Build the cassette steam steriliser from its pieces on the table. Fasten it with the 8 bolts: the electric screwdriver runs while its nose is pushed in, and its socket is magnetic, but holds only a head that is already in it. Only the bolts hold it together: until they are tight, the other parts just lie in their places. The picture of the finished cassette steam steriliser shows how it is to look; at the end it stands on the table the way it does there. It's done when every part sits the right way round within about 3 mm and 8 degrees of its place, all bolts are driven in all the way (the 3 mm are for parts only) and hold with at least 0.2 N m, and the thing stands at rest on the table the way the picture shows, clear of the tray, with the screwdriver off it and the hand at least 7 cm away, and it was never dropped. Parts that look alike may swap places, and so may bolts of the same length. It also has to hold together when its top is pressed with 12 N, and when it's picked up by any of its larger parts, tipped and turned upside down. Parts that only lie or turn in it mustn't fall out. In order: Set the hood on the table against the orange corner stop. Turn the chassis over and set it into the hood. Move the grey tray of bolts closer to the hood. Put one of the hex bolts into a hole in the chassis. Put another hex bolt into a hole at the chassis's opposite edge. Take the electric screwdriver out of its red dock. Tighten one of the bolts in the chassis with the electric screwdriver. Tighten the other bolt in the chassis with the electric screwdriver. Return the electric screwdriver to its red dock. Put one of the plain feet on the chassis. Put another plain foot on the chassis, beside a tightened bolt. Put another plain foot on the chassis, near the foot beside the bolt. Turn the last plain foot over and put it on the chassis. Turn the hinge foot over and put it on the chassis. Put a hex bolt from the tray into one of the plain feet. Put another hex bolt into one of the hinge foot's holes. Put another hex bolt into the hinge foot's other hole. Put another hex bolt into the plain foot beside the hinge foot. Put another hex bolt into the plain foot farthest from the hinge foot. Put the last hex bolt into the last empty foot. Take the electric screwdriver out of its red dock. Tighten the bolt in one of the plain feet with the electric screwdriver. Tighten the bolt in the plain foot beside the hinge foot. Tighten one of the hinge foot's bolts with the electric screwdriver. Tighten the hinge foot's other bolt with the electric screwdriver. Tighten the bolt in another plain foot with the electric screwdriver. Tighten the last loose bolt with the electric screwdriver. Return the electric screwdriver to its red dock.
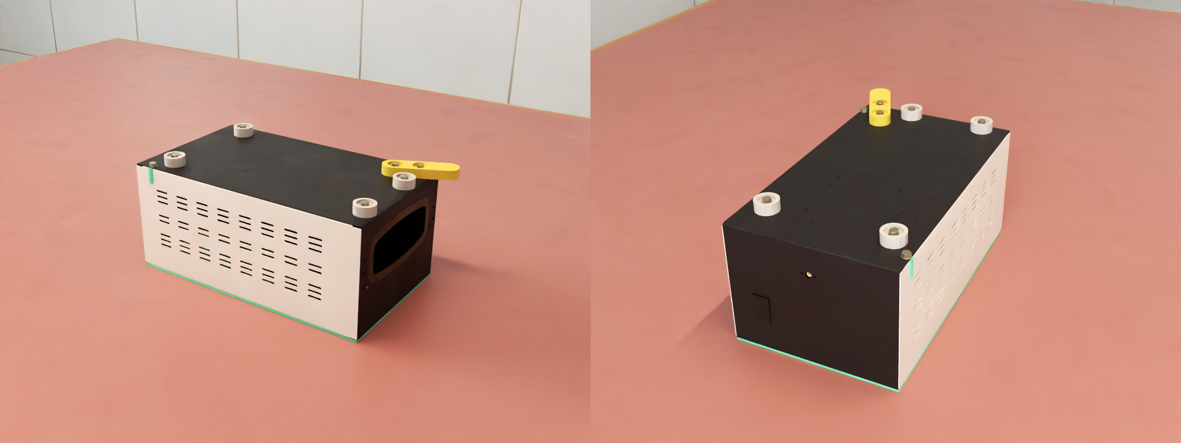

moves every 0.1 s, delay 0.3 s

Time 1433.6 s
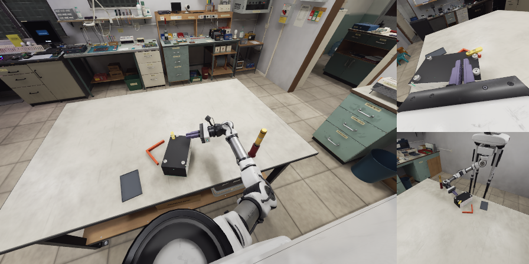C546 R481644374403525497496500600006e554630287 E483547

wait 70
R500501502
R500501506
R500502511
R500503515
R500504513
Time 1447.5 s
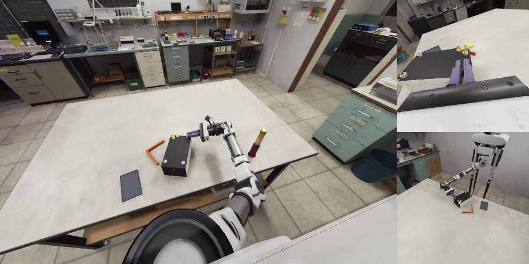C546 R481650381403525497496500600006e547632293 E483547

hold
hold
R500501500500500500517
hold
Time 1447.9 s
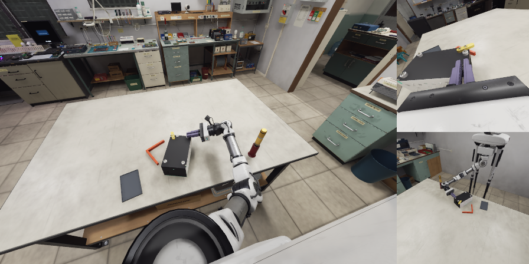C546 R481650381403525497496500600006e545634293 E483547

hold
hold
hold
hold
hold
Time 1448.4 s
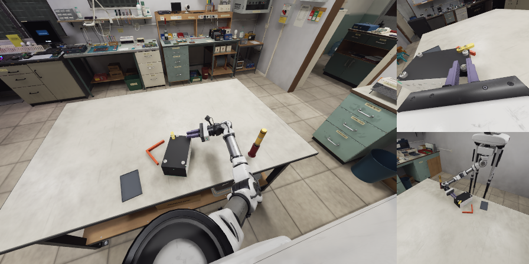C546 R481650381403525497496500600023e545634292 E483547

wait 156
R500498500
R500497500
R501494500
R501491500
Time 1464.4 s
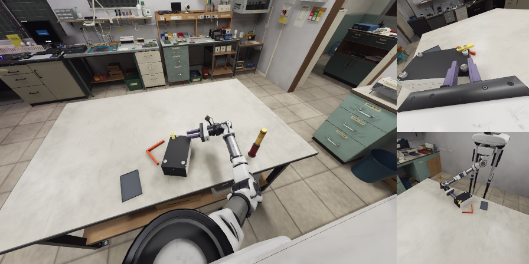C546 R481650381403525497496500600023e545634293 E483547

R504486500499501498500
R509483500499501495529
R521478499498503491500
R532475499497505486500
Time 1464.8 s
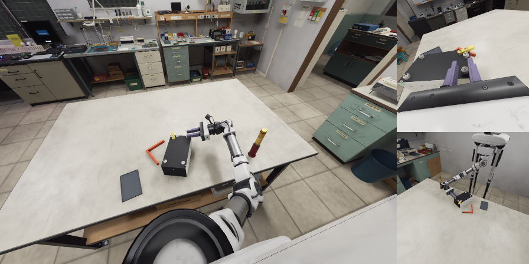C546 R482646381403526497497500600023e547632292 E483547

R542473499496506482500
R549472498495506480500
R553474496495507479500
R554476493495507479500
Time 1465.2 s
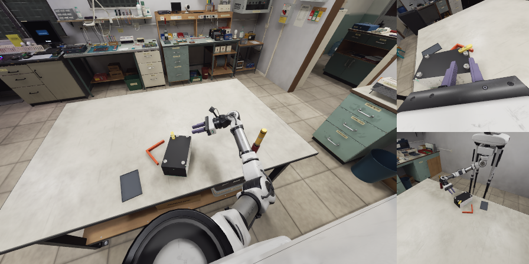C546 R495635380410544502504504600043e556623290 E483547

R555478493495507479500
R557480493495507478500
R558482492495507478500
R559484490495507478500
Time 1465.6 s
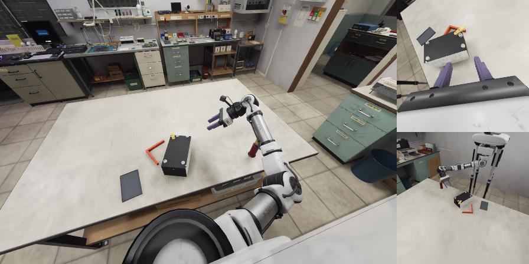C546 R518625378429570506517508598052e568605287 E483547

R560487489495507479500
R561488488495508479500
R562491487495508478500
R561493487495507478500
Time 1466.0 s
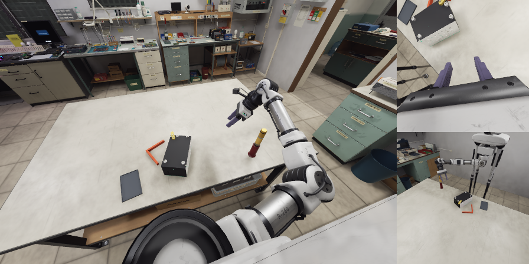C546 R544618374455589507530508595052e574589283 E483547

R558494487495506480500
R552495489496506482500
R539497491497505486500
R525499495498503491500
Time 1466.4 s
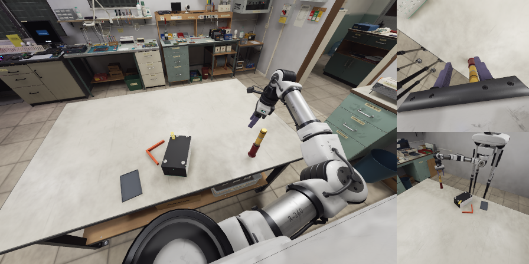C546 R570614369485599503542503591052e577576279 E483547

R512500498499501495500
R504500500499500498500
hold
hold
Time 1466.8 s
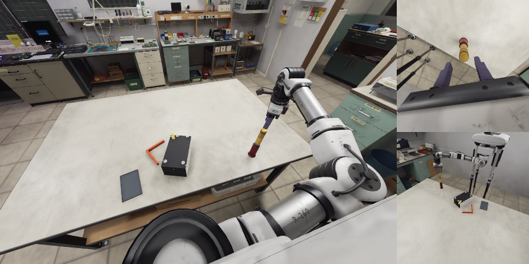C546 R582613366500600500547499588052e577572277 E483547

hold
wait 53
R500502500
R500506500
R500511500
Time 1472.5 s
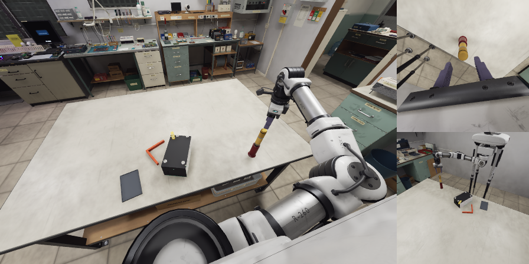C546 R582613366500600500547500588052e577572277 E483547

R501516500
R501523499
R500529499
R499533500
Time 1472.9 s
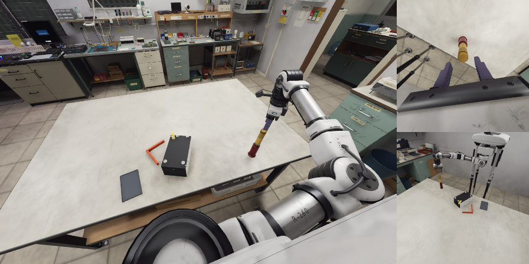C546 R582618366500600500547500588052e577574277 E483547

R500534501
R501533500
R500530500
R500524500
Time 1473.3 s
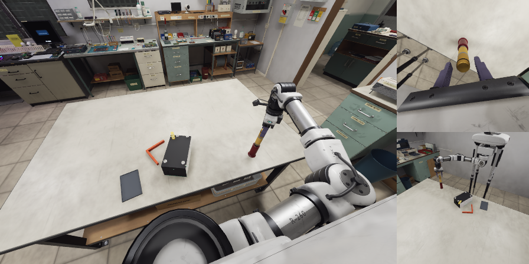C546 R582631366501600500547500589052e578581276 E483547

R500517500
R501510500
R501506500
R500503500
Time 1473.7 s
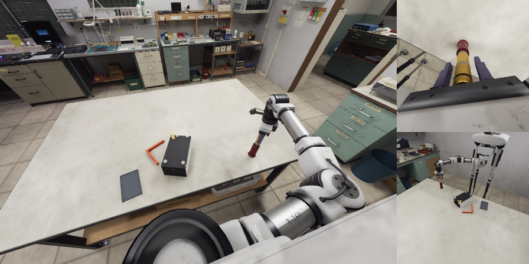C546 R582642366500600500547500589052e578586276 E483547

hold
hold
hold
hold
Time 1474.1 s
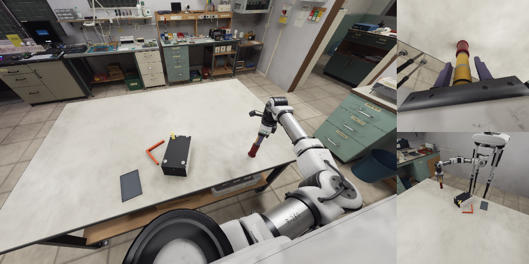C546 R582644366501600500547500589052e578586276 E483547

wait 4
R500500500500500500460
R500500500500500500460
R500500500500500500460
hold
hold
R500500500500500500460
hold
hold
hold
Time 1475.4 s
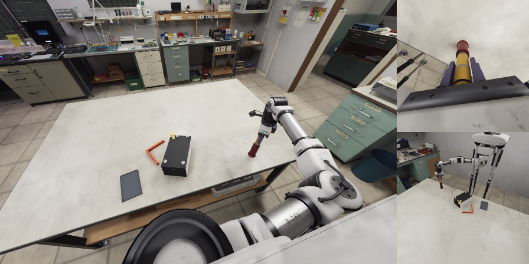C546 R582644366500600500547500589030e578586276 E483547

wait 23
R500499500
R500497500
R500493500
R500486500
R500478500
R500469500
R500463500
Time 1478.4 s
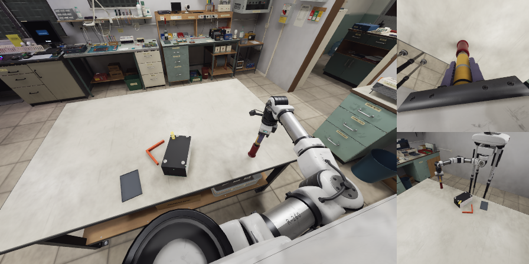C546 R582641366501600500547500588030e578585276 E483547

R500460500e499484502
R498459500
R493460501500498500500
R485463503500496500500
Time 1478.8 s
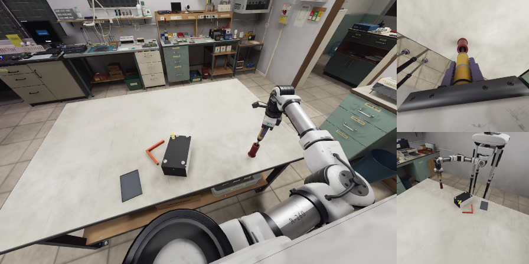C546 R582625366501600500547500588030e578577276 E483547

R473473504500494500500e497482506
R460480507500491500500e496479507
R451488509500488500500
R446495509500487500500
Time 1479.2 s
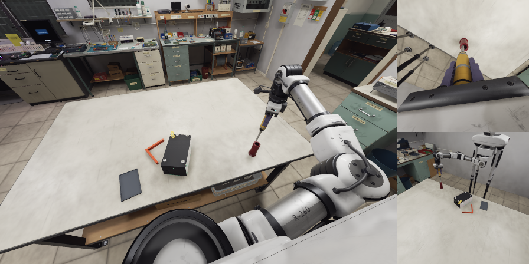C546 R576610367500600500542500591030e577569278 E483547

R444497510500487501500
R444497509500487501500
R443497509500487500500
R443499509500487500500
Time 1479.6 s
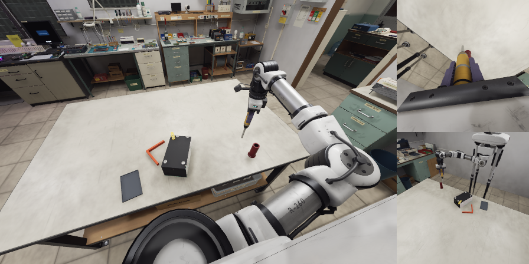C546 R553609371501600500524500597030e573567284 E483547

R444501510500487500500
R445502510500487500500
R444502510500487501500
R444503510500487501500
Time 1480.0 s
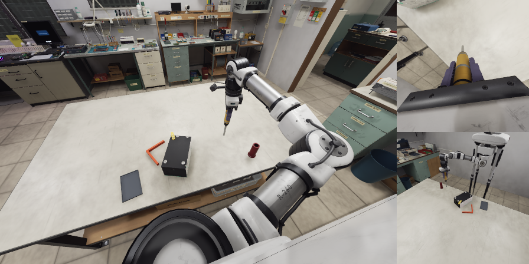C546 R529609375501600500505500600030e567567295 E483547

R444505510500487500500
R446507509500488500500
R452509507500489500500
R461509506501491500500
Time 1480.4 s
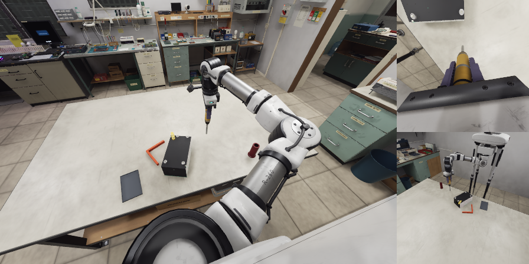C546 R505611379500600500485500599030e557567307 E483547

R473507504501493501500
R484504502500496501500
hold
hold
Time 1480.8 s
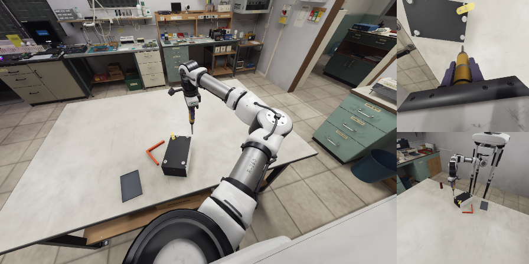C546 R488615382500600500472500596030e548568315 E483547

R500499500
hold
hold
hold
hold
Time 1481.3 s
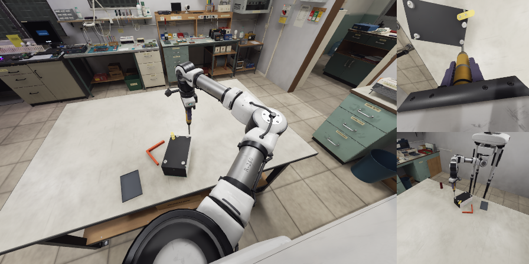C546 R486615382500600500471500596030e546568316 E483547

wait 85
R497500498
R494501497500500499500
R492502496
R492503497
R494503498
R498502499
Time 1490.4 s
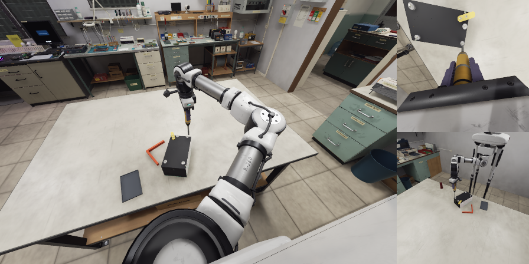C546 R484616381501600500471500596030e546568316 E483547

hold
hold
hold
hold
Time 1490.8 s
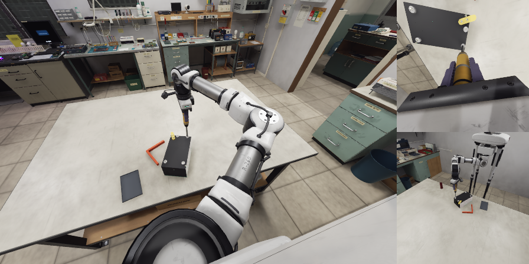C546 R482617380501600500471500596030e545569317 E483547

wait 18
R500499501
hold
hold
hold
hold
hold
hold
hold
hold
hold
hold
hold
hold
hold
hold
hold
hold
R500501499
R500504499
R500505500
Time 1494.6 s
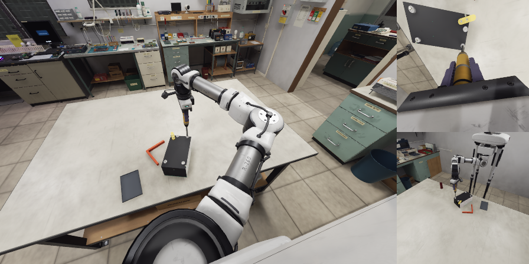C546 R482617381501600500471500596030e545569317 E483547

R500505500
R499507500
hold
hold
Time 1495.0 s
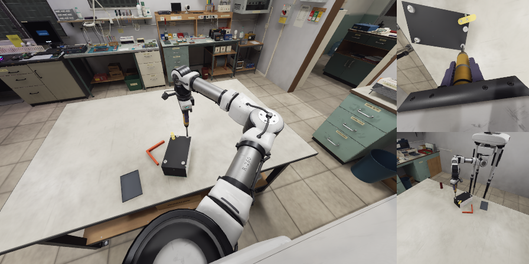C546 R482619381501600501471500596030e545570317 E483547

R500505500
hold
hold
R499506499
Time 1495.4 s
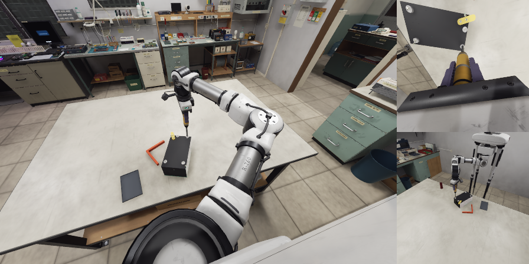C546 R482619381501600501471499596030e545570317 E483547

R499506500
hold
hold
hold
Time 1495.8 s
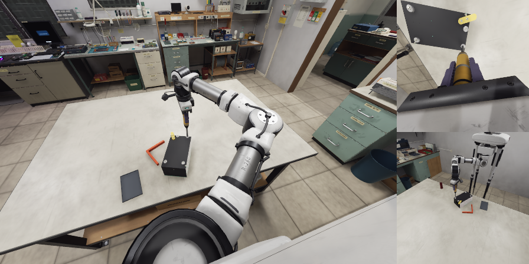C546 R482620381501600501471500596030e545570317 E483547

R499506501
R501506500
hold
R498507498498499501500
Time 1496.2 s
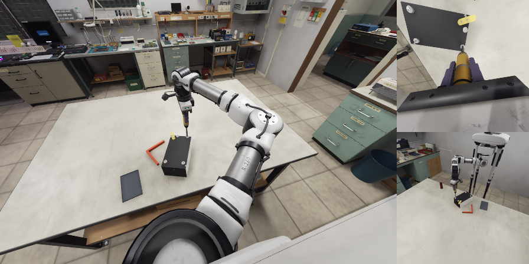C546 R482620382500600502471498596030e545570317 E483547

hold
hold
hold
Re500490499
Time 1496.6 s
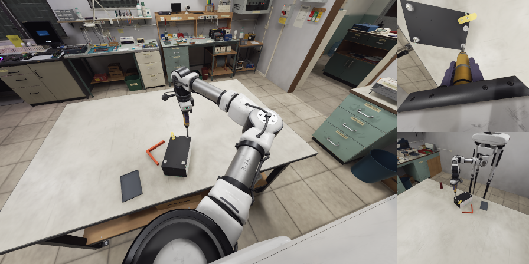C546 R482620381501600501470500595030e545570317 E483547

hold
hold
R499506501
hold
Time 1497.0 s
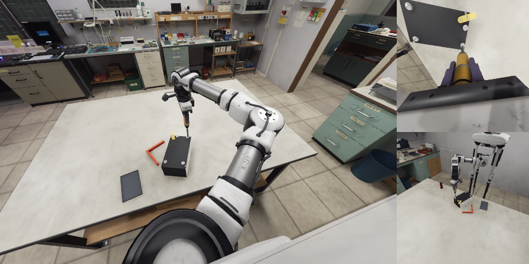C546 R483620381502600500470500595030e545567317 E483547

hold
hold
hold
hold
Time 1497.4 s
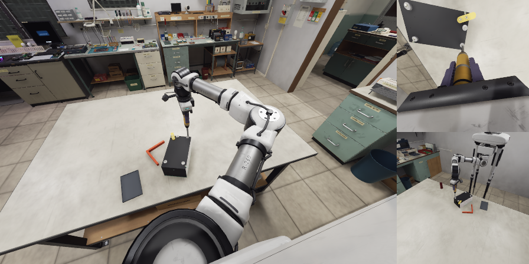C546 R483620381502600501470500595030e545567317 E483547

R500505500
hold
R500506500
hold
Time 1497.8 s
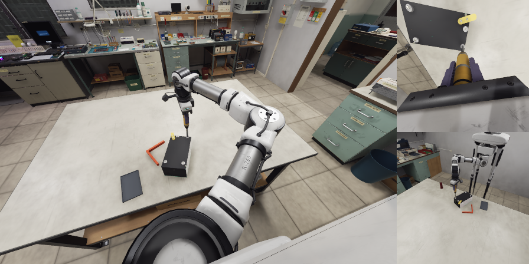C546 R482621381501600501470500595030e545568317 E483547

hold
hold
hold
Re500498499
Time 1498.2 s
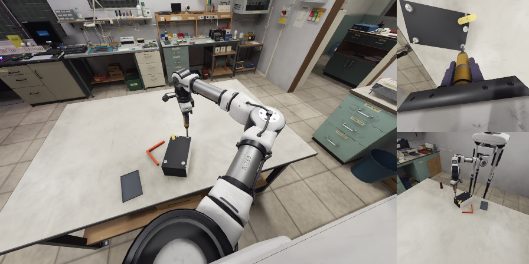C546 R482621381501600501470500595030e545568317 E483547

hold
hold
hold
hold
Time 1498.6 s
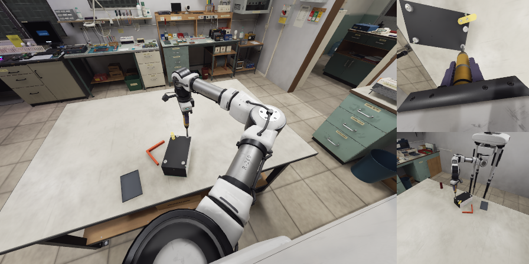C546 R482620381501600501470500595030e545566316 E483547

hold
R500505500
R500506500
hold
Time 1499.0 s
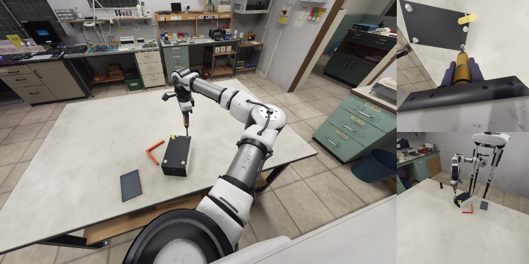C546 R482620381501600501470500595030e545566316 E483547

hold
hold
R500506500
hold
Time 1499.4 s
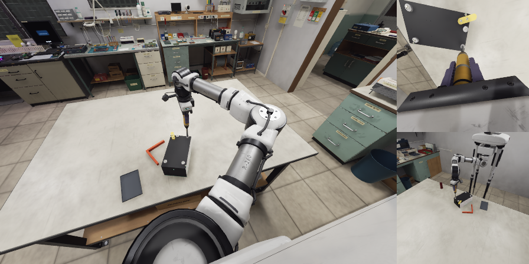C546 R482620381501600501470500595030e545566316 E483547

hold
R500506501
hold
R500506500
